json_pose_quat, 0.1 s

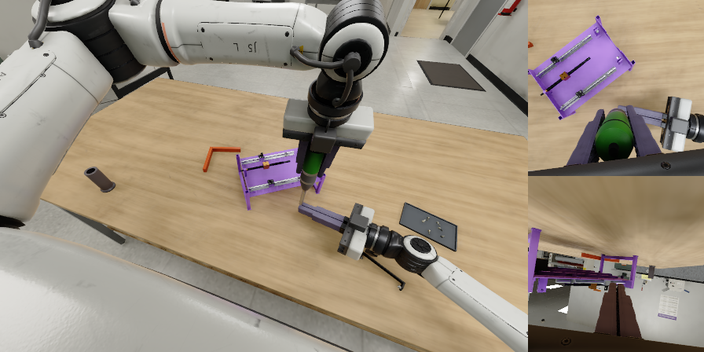R 433 2 81, 26 95 -18, -97 26 0, 1. L 446 14 231, 21 1 -98, 8 -100 0, 37. Base. Head 18 50. Camera 144 24 539, 61 20 -76, 32 -95 0
{"right": {"position": [0.433, 0.002, 0.081], "rotation": [0.508, -0.467, 0.610, 0.390], "gripper": 0.001}, "left": {"position": [0.446, 0.014, 0.231], "rotation": [0.002, -0.994, -0.040, -0.104], "gripper": 0.037}, "base": [0.000, 0.000, 0.000], "head": [0.321, 0.867]}

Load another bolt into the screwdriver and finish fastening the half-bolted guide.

{"right": {"position": [0.433, 0.001, 0.081], "gripper": 0.000}, "left": {"position": [0.445, 0.011, 0.234], "rotation": [-0.010, -0.991, 0.078, -0.104], "gripper": 0.000}}
